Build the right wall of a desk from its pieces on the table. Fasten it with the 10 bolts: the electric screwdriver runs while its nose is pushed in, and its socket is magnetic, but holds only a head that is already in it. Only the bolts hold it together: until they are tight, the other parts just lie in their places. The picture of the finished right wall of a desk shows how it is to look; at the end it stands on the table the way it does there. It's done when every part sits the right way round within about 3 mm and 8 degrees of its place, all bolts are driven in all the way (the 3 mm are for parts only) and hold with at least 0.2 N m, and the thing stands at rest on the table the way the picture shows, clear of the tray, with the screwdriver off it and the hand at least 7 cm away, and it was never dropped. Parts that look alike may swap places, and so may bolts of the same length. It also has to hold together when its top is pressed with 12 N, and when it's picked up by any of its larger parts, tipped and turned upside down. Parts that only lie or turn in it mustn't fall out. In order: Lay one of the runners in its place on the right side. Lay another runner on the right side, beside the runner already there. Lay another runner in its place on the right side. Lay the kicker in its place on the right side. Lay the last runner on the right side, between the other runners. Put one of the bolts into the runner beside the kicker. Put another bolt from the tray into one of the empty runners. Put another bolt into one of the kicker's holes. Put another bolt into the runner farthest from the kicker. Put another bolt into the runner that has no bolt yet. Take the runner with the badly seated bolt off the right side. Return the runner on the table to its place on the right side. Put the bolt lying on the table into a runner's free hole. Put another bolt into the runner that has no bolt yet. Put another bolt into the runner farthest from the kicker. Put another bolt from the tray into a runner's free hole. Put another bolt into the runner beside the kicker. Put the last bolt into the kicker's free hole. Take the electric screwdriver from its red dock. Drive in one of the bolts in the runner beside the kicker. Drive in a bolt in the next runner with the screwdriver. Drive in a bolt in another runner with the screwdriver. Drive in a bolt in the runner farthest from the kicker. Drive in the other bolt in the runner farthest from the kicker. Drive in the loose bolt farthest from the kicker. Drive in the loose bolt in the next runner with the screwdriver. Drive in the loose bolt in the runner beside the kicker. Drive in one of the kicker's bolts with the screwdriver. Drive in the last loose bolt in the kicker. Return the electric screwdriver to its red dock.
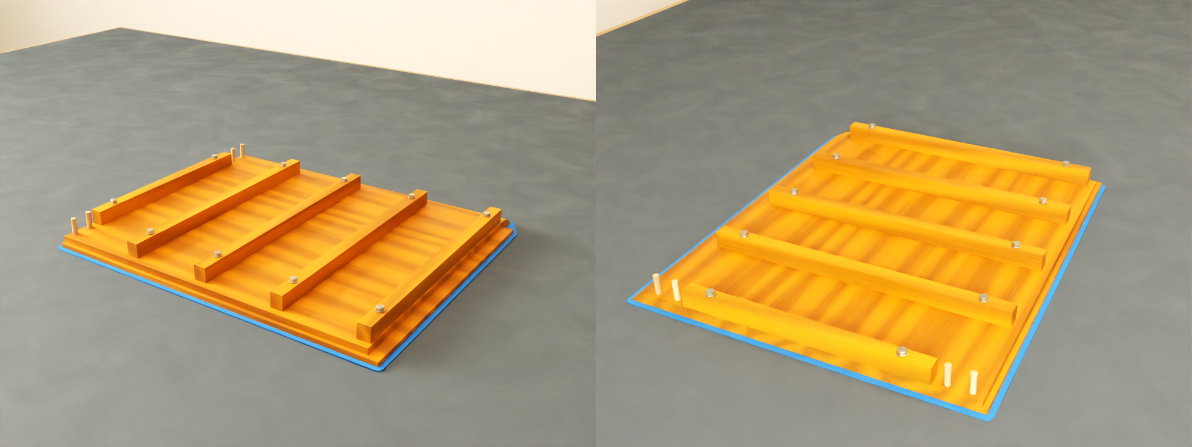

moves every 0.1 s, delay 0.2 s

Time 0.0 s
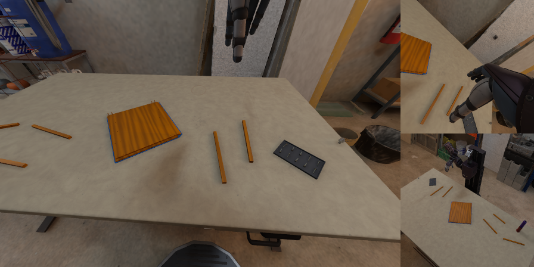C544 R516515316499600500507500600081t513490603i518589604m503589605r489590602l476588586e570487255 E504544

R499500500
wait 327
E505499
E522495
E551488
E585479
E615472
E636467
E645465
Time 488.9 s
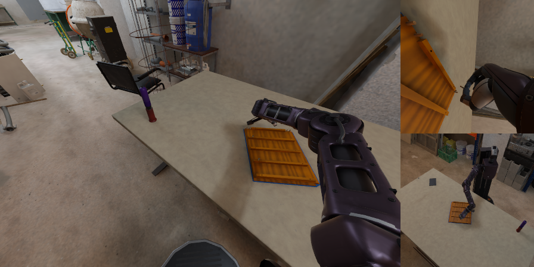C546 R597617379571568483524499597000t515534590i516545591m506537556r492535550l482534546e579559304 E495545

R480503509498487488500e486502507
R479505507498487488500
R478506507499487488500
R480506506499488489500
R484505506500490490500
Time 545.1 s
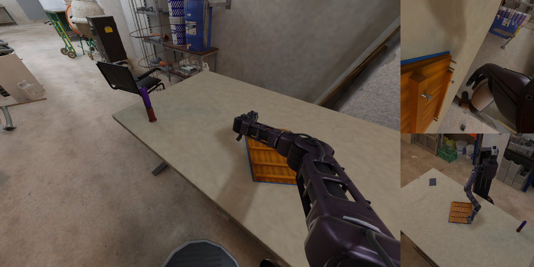C546 R580621386588545515480506598006t515526590i515553592m506537562r492534555l482533550e579577300 E495545

R497496490497493515500
R498497489496493515500
R498496488495493515500
R498497486495493515500
R498498485494493515500
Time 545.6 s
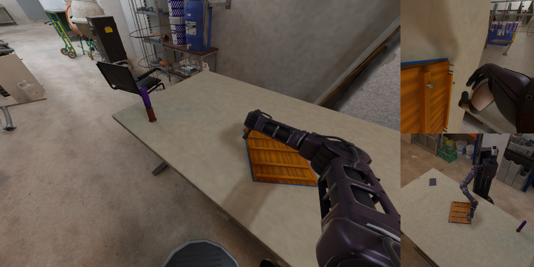C546 R578620381570568522466505594006t515526590i515553592m506537562r492534555l482533550e591573293 E495545

R499498485494493514500e517489486
R500497486495494513500
R499497487495495511500
R499498490496496509500
R498498494497497506500
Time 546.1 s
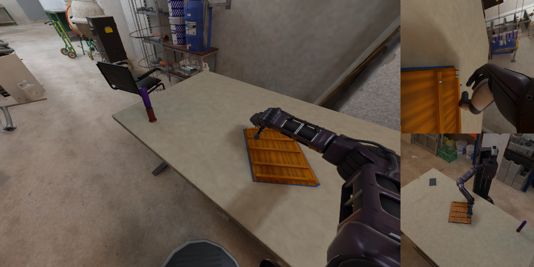C545 R577620374547586522454503589006t515526590i515553592m506537562r492534555l482533550e599569286 E495545

R498499496498498503500
hold
hold
R500500499
hold
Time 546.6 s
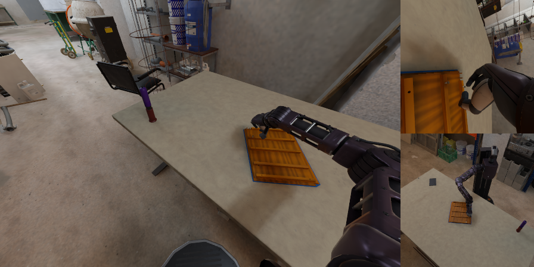C545 R576620372539590520450503587006t515526590i515553592m506537562r492534555l482533550e600568284 E495545

hold
B499497494
B496492484
B493486472
B491480461
B489475451
B486471442
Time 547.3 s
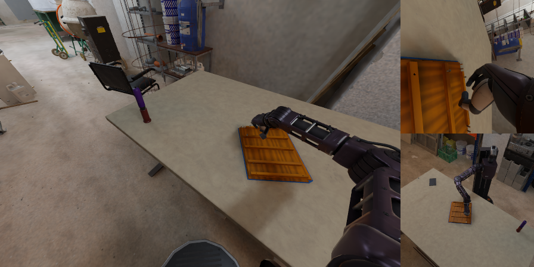C546 R576620372539590520450503587006t515526590i515553592m506537562r492534555l482533550e604568282 E495545

B483468435
B482466430
B481464425
B480462422
B480461422
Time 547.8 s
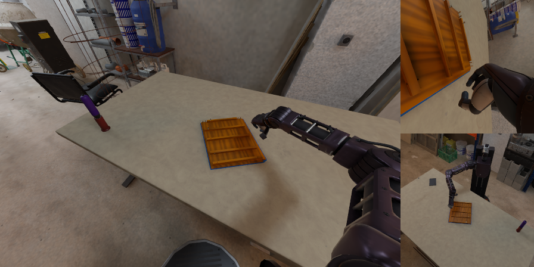C546 R576620372539590520450503587006t515526590i515553592m506537562r492534555l482533550e605568280 E495545

B481462422
B481463425
B482466430
B484469437
B486472443
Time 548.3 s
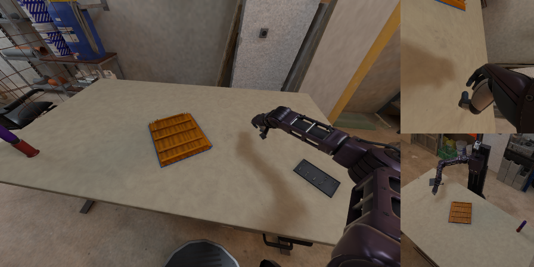C546 R576620372539590520450503587006t515526590i515553592m506537562r492534555l482533550e600568284 E495545

B489476453
B492482463
B494488474
B496493486
hold
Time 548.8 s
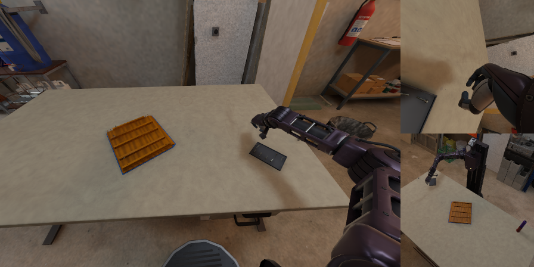C545 R575620372539590520450502587006t515526590i515553592m506537562r492534555l482533550e600568284 E495545

hold
hold
hold
hold
hold
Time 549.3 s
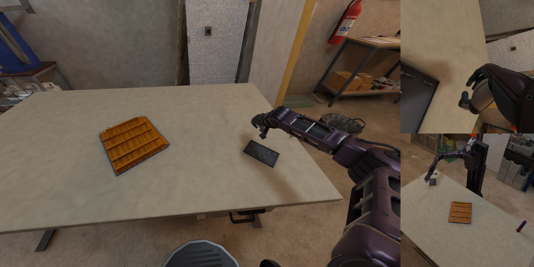C546 R576620372539590520450503587006t515526590i515553592m506537562r492534555l482533550e601568284 E495545

hold
hold
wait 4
R499499498499499502500
R499500496498498504500
R499500493496496506500
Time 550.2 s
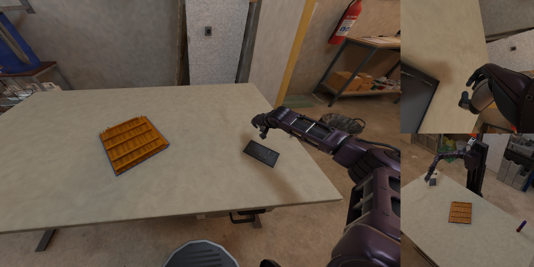C545 R576620371538590519450503586006t515526590i515553592m506537562r492534555l482533550e601568284 E495545

R499501491494495509500
R498500490493494511500
R498501489491493512500
R497501488491492513500
R497502487490492513500
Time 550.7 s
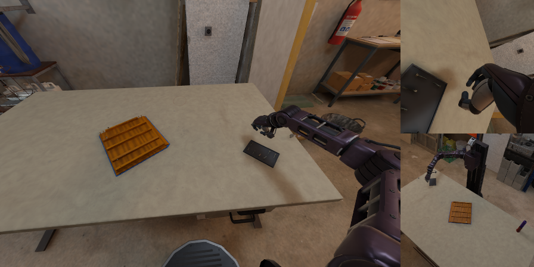C545 R575621367520597512441503581006t515526590i515553592m506537562r492534555l482533550e602567282 E495545

R497502487490492513500
R497503487490492513500
R497504486489492512500
R496505486489492512500
R496506487489493511500
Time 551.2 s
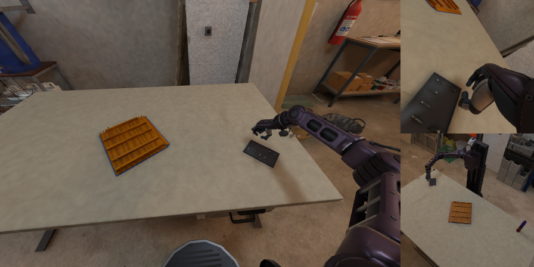C545 R573623359496600494429501570006t515526590i515553592m506537562r492534555l482533550e602570282 E495545

R496508488490494509500
R497511490492495507500
R497514493494496505500
R497515496497498503500
R498515498498499501500
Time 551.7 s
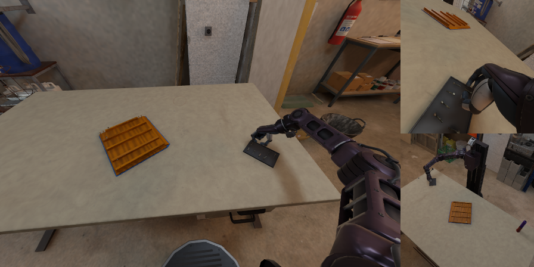C545 R571628353482596477422500562006t515526590i515553592m506537562r492534555l482533550e597574286 E495545

R499512499
R500508499
hold
hold
R499499499
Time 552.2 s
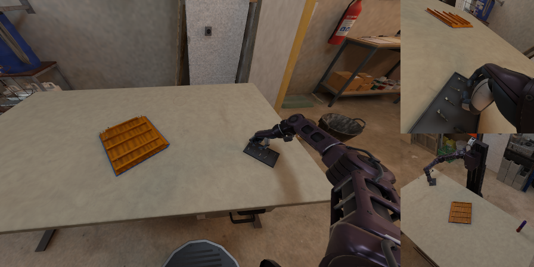C545 R570634353481595476421500561006t515526590i515553592m506537562r492534555l482533550e595577287 E495545

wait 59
R499500498
R498500498
R497501497500499500500
R497501497
R496501497501499500500
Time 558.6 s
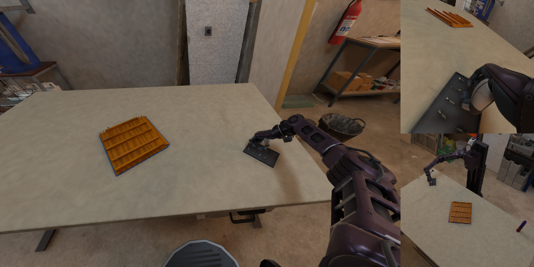C545 R570634352481595475421500561006t515526590i515553592m506537562r492534555l482533550e595577287 E495545

R496502496501499500500
R497502495500499500500
R497502495500499500500
R496502496500499500500
R497503496500499500500
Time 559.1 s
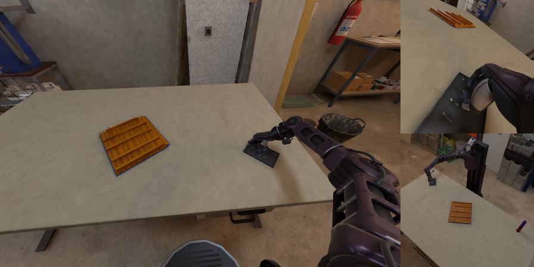C545 R568635351481595476420500559006t515526590i515553592m506537562r492534555l482533550e596578286 E495545

R497503497
R498502498
R498502499
R499502499
hold
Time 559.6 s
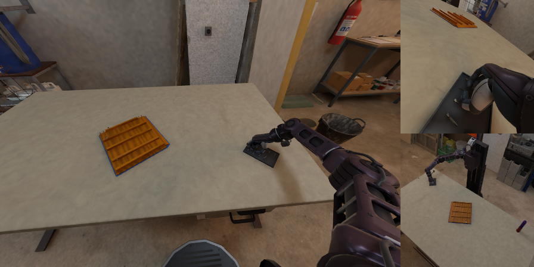C545 R567637350482595475419499559006t515526590i515553592m506537562r492534555l482533550e596579285 E495545

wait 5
R499500499
hold
R499501499
hold
R499501500
R499501499t500501500i500499500
